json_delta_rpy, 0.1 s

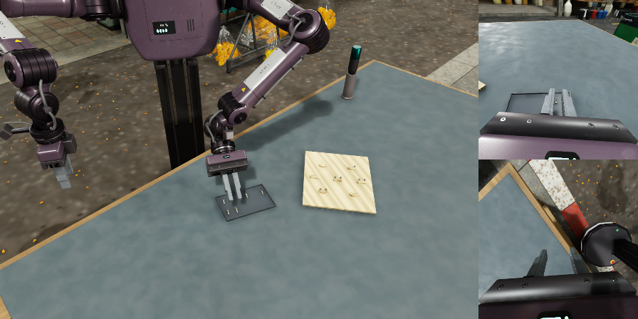R 504 -332 155, 0 0 -100, -100 0 0, 44. L 566 74 50, 87 2 -50, 3 -100 0, 13. Base. Camera 1271 -79 772, -75 18 -64, 24 97 -1

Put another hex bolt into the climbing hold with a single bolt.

{"left": {"position": {"x": -0.2, "y": 0.9, "z": -6.0}}}
